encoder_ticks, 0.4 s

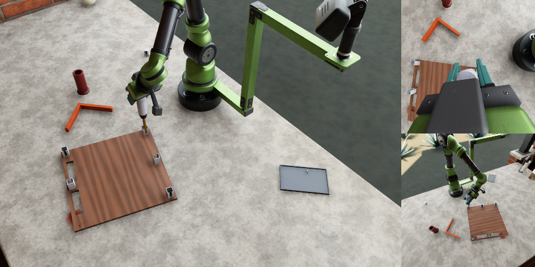R joints -3 5 27 125 -59 87 112, 270 25 165, 0 -57 -82, -100 0 0, 39. Camera 659 857 970, -41 -54 -74, -79 61 0
2018,2110,2360,3473,1376,3038,3321,39

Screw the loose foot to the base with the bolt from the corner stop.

2016,2118,2360,3478,1375,3027,3335,0
